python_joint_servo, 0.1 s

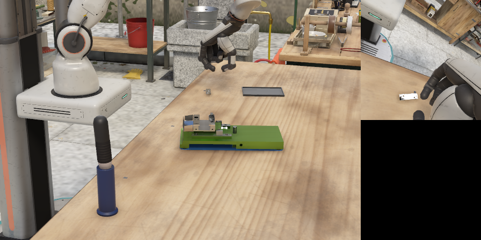R joints -27 28 93 -127 -95 66, 478 289 845, 14 1 -99, -93 35 -13, 14, tips 24 42 154, 25 91 156, 9 62 105, -14 57 94, -31 55 85. Torso joints 412. Base. Camera 963 -1733 1415, -28 90 -34, 95 30 0
arm.servo_j([-0.465, 0.486, 1.615, -2.222, -1.662, 1.155])
arm.gripper.move(0.014)
arm.move_thumb(0.024, 0.042, 0.154)
arm.move_index(0.025, 0.091, 0.156)
arm.move_middle(0.009, 0.062, 0.105)
arm.move_ring(-0.014, 0.057, 0.094)
arm.move_little(-0.031, 0.055, 0.085)
torso.move(0.412)
base.move(0.000, 0.000, 0.000)

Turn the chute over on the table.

arm.servo_j([-0.586, 0.550, 1.545, -2.276, -1.811, 1.177])
arm.gripper.move(0.013)
arm.move_middle(0.009, 0.061, 0.105)
arm.move_little(-0.030, 0.056, 0.084)
